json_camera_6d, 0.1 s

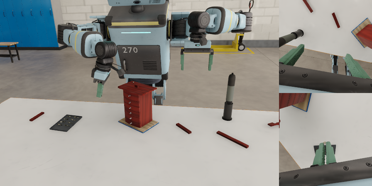R -182 4 1032, -20 89 42, -9 41 -91, 6. L 258 -117 1039, 4 92 38, -98 -4 19, 110. Base. Camera 575, -4 -92 -38
{"right": {"position": [-0.182, 0.004, 1.032], "rotation": [0.975, 0.224, 0.002, -0.092, 0.406, -0.909], "gripper": 0.006}, "left": {"position": [0.258, -0.117, 1.039], "rotation": [-0.187, 0.385, -0.904, -0.982, -0.036, 0.188], "gripper": 0.110}, "base": [0.000, 0.000, 0.000]}

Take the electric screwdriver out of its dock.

{"right": {"position": [-0.138, -0.020, 1.022], "rotation": [0.997, 0.064, -0.029, -0.053, 0.409, -0.911], "gripper": 0.000}, "left": {"position": [0.258, -0.116, 1.038], "rotation": [-0.187, 0.385, -0.904, -0.982, -0.036, 0.188], "gripper": 0.110}, "base": [0.000, 0.000, 0.000]}
